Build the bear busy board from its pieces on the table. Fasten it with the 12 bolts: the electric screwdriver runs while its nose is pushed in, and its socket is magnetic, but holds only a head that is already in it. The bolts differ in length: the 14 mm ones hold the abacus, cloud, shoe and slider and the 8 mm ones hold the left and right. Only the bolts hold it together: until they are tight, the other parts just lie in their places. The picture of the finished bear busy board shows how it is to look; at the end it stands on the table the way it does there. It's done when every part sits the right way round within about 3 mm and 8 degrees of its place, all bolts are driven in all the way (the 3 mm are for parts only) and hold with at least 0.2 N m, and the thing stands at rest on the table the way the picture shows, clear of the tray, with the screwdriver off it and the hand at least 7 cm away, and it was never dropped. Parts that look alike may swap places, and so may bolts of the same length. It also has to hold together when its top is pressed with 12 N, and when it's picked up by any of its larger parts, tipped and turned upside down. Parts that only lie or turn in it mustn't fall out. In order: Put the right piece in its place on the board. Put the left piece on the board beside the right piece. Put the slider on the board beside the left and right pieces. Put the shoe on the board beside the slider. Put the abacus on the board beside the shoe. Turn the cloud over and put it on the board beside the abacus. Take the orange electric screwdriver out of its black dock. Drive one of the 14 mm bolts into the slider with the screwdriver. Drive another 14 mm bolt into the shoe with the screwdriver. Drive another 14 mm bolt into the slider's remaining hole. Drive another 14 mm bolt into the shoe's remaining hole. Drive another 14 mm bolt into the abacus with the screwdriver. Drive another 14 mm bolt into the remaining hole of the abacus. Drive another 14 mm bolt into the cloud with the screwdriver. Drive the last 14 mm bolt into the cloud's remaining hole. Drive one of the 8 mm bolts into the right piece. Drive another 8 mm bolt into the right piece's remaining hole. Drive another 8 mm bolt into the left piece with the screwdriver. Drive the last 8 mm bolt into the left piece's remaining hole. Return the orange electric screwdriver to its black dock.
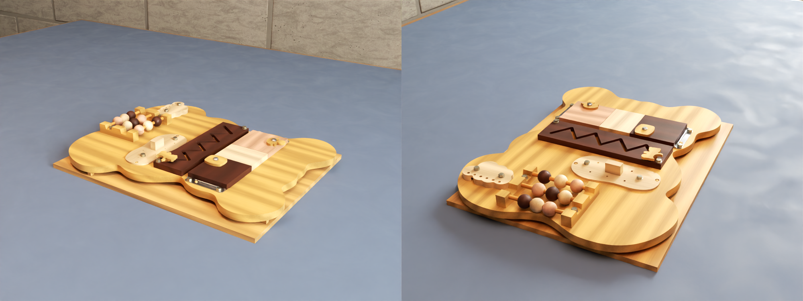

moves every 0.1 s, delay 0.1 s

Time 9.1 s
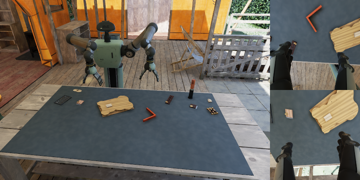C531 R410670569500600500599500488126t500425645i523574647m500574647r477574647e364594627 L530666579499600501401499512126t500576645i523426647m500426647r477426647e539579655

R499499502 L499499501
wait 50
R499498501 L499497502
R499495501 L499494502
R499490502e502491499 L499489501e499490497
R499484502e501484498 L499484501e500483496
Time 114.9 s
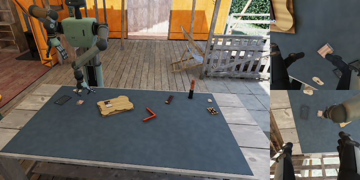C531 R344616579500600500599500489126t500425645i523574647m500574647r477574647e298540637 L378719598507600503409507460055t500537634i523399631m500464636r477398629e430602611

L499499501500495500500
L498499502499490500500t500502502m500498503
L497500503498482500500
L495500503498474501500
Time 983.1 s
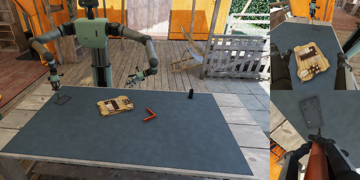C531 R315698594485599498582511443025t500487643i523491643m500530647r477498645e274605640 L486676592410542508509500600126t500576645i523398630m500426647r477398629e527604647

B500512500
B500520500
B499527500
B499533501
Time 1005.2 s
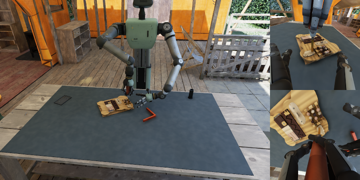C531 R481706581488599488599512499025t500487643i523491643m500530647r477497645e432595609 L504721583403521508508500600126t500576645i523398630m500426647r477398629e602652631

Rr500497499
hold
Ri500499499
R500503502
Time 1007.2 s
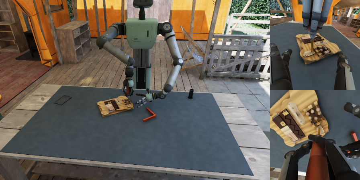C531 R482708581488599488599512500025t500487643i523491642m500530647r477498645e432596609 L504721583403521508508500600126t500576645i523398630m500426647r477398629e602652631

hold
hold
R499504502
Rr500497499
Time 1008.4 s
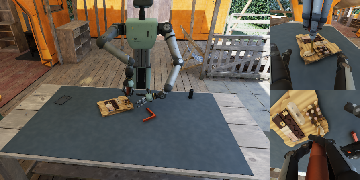C531 R482708581488599488599512500025t500487643i523491643m500530647r477497645e432597609 L504721583403521508508500600126t500576645i523398630m500426647r477398629e602652631

R499504502
Rr500496498
hold
hold
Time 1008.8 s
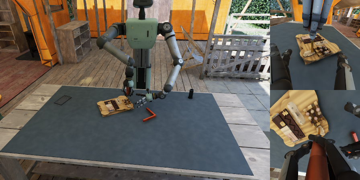C531 R482708581488599488599512500025t500487643i523491643m500530647r477497645e432597609 L504721583403521508508500600126t500576645i523398630m500426647r477398629e602652631

hold
R499504502r500497499
hold
hold
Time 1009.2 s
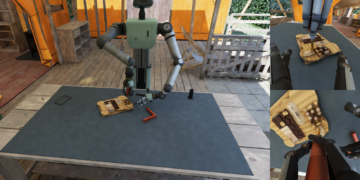C531 R482709581489599488599511500025t500487643i523490642m500530647r477498645e432597609 L504721583403521508508500600126t500576645i523398630m500426647r477398629e602652631

Rr500496498
hold
hold
hold
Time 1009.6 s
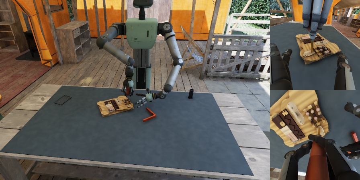C531 R481709581489599488599512500025t500487643i523491643m500530647r477497645e432597609 L504721583403521508508500600126t500576645i523398630m500426647r477398629e602652631

hold
hold
hold
hold
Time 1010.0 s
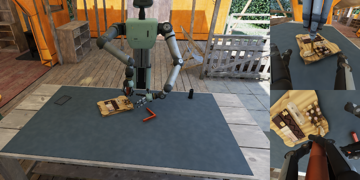C531 R481709581489599488599512499025t500487643i523491643m500530647r477497645e432597609 L504721583403521508508500600126t500576645i523398630m500426647r477398629e602652631

Rr500497499
hold
Re479594532
hold
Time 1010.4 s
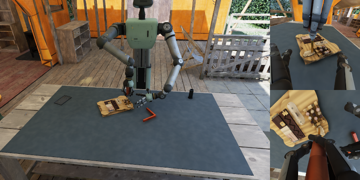C531 R484709581489599488599511500025t500487643i523491643m500530648r477498645e430604611 L504721583403521508508500600126t500576645i523398630m500426647r477398629e602652631

Rt500522488m500467487r500495497
Rt500523487i500493495m500471492r500489493
hold
Rr500492495
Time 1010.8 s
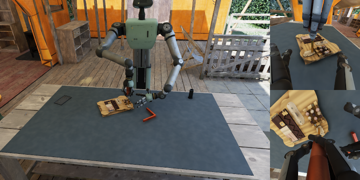C531 R482709581489599488599511500025t500487643i523490641m500530648r477496643e426620617 L504721583403521508508500600126t500576645i523398630m500426647r477398629e602652631

Ri500496498m500470492r500494497
R498504502
hold
hold
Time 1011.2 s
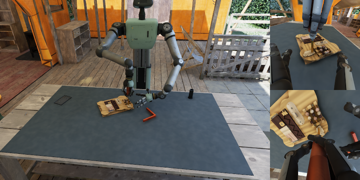C531 R482709581489599488599511500025t500487643i523490641m500530648r477496643e426620617 L504721583403521508508500600126t500576645i523398630m500426647r477398629e602652631

Rm500470491
hold
hold
Ri500497498
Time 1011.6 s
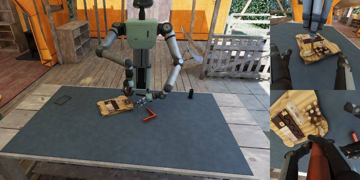C531 R482709581489599488599511499025t500487643i523490641m500530648r477496643e426620617 L504721583403521508508500600126t500576645i523398630m500426647r477398629e602652631

Rt500524486
Rr500495497
hold
hold
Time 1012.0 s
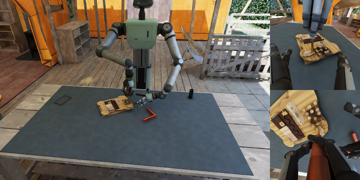C531 R482709581489599488599511499025t500488642i523490641m500530648r477496643e426620617 L504721583403521508508500600126t500576645i523398630m500426647r477398629e602652631

Ri500497499r500495498
hold
hold
hold
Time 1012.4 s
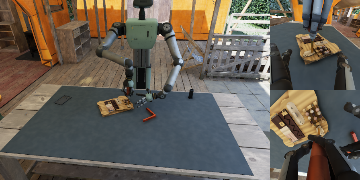C531 R482709581489599488599511499025t500488642i523490642m500530648r477497644e426620617 L504721583403521508508500600126t500576645i523398630m500426647r477398629e602652631

hold
hold
hold
hold
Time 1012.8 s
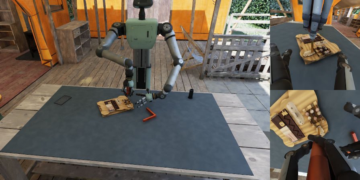C531 R482709581489599488599511499025t500488642i523490642m500530648r477497644e426620617 L504721583403521508508500600126t500576645i523398630m500426647r477398629e602652631

hold
Rr500495498
hold
hold
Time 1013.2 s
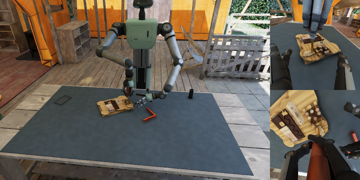C531 R482709581489599488599511499025t500488642i523490642m500530648r477497644e426620617 L504721583403521508508500600126t500576645i523398630m500426647r477398629e602652631

hold
hold
Rm500469490
hold
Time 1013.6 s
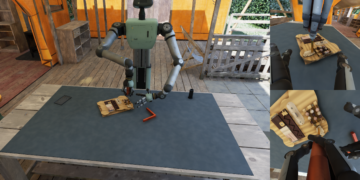C531 R482709581489599488599511499025t500488642i523490642m500530648r477497644e426620617 L504721583403521508508500600126t500576645i523398630m500426647r477398629e602652631

Rt500519490i500500501m500473492r500498499
Rt500514493i500503502m500476494r500502501
Rt500509496i500506503m500479495r500505502
R498504502501500500500t500506498m500481496r500505503e502497499
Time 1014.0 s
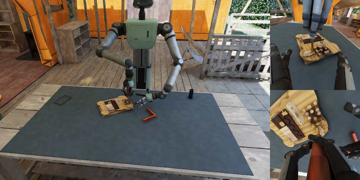C531 R482709581489599488599511499025t500487643i523492643m500530648r477498645e426620617 L504721583403521508508500600126t500576645i523398630m500426647r477398629e602652631

R498504502502500499500t500504498i500506502m500482496r500505502
R498504501503500498500t500503499i500507503m500483497e501494498
R498504501504500498500t500502499m500484497
R498503501505500498500t500501500i500508504e500495497
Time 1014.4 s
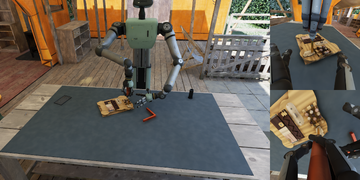C531 R481709580492599492600508500027t500486643i523492643m500530648r477500645e425617617 L504721583403521508508500600126t500576645i523398630m500426647r477398629e601652631

R499503502505500497500m500485497e500494497
R499503502505500497500t500501500
R499503503505500497500t500501500m500487498e500495498
R499504504505500497500t500501500
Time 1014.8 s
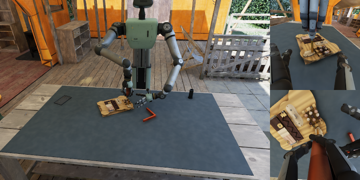C531 R482709580497600498600503500027t500484644i523494644m500528648r477499645e424614616 L504721583403521508508500600126t500576645i523398630m500426647r477398629e602652631

R499503504504500498500e501496499
Ri500505502m500489498
R500503505502500499500r500505502
hold
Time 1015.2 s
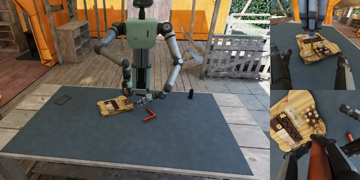C531 R481709580499600500600501500027t500483644i523496645m500528648r477499645e424613616 L504721583403521508508500600126t500576645i523398630m500426647r477398629e601652631

Rt500502499i500503501m500490498
hold
hold
Ri500502501
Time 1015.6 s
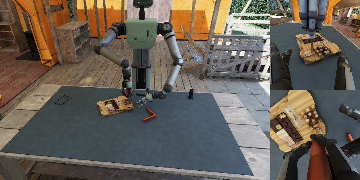C531 R481709580499600500600501500027t500483644i523496645m500527648r477499645e423613616 L504721583403521508508500600126t500576645i523398630m500426647r477398629e602652631

R499503504
Rt500502500
hold
hold
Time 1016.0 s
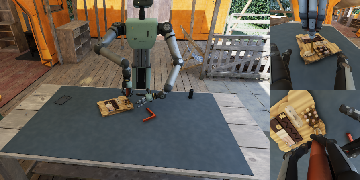C531 R481709580499600500600501500027t500483644i523496645m500527648r477499645e423613616 L504721583403521508508500600126t500576645i523398630m500426647r477398629e602652631

Rm500491498
hold
Ri500501500
hold
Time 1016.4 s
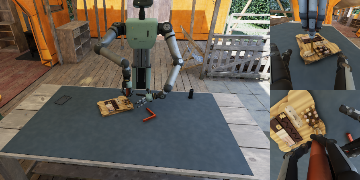C531 R481709580499600500600501500027t500483644i523496645m500527648r477499645e423613616 L504721583403521508508500600126t500576645i523398630m500426647r477398629e602652631

hold
hold
hold
hold
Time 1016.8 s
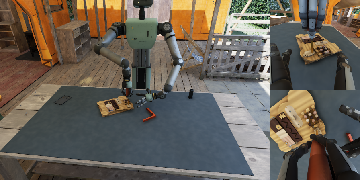C531 R481709580499600500600501500027t500483644i523496644m500527648r477499645e423613616 L504721583403521508508500600126t500576645i523398630m500426647r477398629e602652631

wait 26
R499502504t500507498i500497499m500489498r500504502
R499500504t500517493i500493496m500484496r500499500e504497497
R497498504502500499500t500526486i500488493m500478494r500494497
R493499504501500495500t500529484i500487492m500476493r500492496
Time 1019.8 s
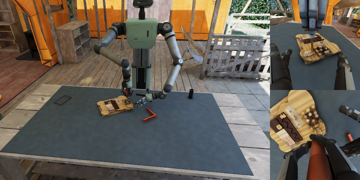C531 R481708580500600500600500500025t500484644i523494643m500527648r477498645e423611616 L504721583403521508508500600126t500576645i523398630m500426647r477398629e602652631

R489502504500499489500m500475492
R485503505500499485500t500528484i500491495r500494497
R483504506499500483500i500496498
R482506506499500482500i500498499
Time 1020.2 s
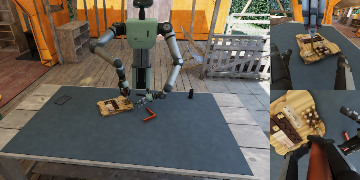C531 R475709581519598498598481500025t500485644i523488640m500527648r477497644e408613626 L504721583403521508508500600126t500576645i523398630m500426647r477398629e602652631

R482506505500500483500m500474492
R486506504500499485500e478503522
R490505504500499488500
R495500503
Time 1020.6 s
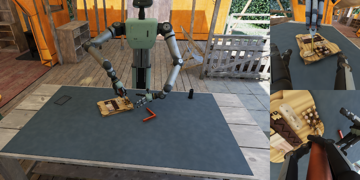C531 R469711582539592496592461501025t500485644i523489641m500527648r477497644e396615637 L503721583403521508508500600126t500576645i523398630m500426647r477398629e602652631

R499494503500500498500
R501484503t500528483i500498499m500474491r500495498
R500476503
R499474501
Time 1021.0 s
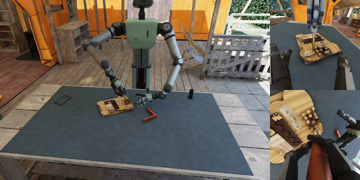C531 R469706583541591496591459501025t500485644i523489641m500527648r477497644e394612638 L504721583403521508508500600126t500576645i523398630m500426647r477398629e602652631

R500478500
R500488500i500498499
R500495500m500473491
Ri500499500
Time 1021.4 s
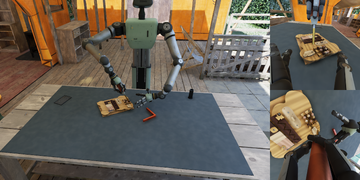C531 R468700583541591496591459501025t500485643i523489641m500528648r477497644e393610639 L504721583403521508508500600126t500576645i523398630m500426647r477398629e602652631

hold
Rr500495498
Ri500498499
hold
hold
hold
Ri500499499
hold
Rr500496498
Ri500499500
hold
Rt500528482
Ri500499500
hold
hold
hold
hold
hold
Rm500472490r500497499
hold
hold
Ri500499499
hold
hold
hold
Ri500500501
hold
hold
Ri500499499
hold
hold
Rr500497499
hold
Ri500501500
hold
hold
hold
Ri500501501
Rt500528482
hold
Rr500497499
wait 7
Ri500501501m500471489
hold
hold
hold
hold
Rr500498500
hold
hold
Rr500497499
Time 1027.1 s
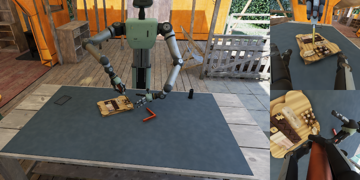C531 R468700582541591496591459501025t500486643i523491643m500528648r477499646e393610639 L504721583403521508508500600126t500576645i523398630m500426647r477398629e602652631

hold
hold
hold
hold
hold
hold
hold
hold
hold
hold
hold
hold
Ri500502501
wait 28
B500499500
B500493500
B500483499
L498499501500500500500 B500473499
